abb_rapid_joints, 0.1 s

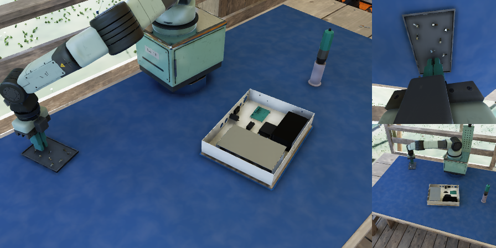R joints 57 82 -58 86 -101 -59 18, -7 -571 26, 0 0 -100, 41 -91 0, 6. Camera 876 -760 830, -55 49 -68, 67 74 0
MoveAbsJ [56.6,82.2,-58.1,86.2,-101.2,-59.1,18.2], vmax, fine, tool0;
g_MoveTo 6.1;

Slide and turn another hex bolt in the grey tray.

MoveAbsJ [58.0,81.2,-57.9,90.6,-99.7,-58.2,17.3], vmax, fine, tool0;
g_MoveTo 3.6;
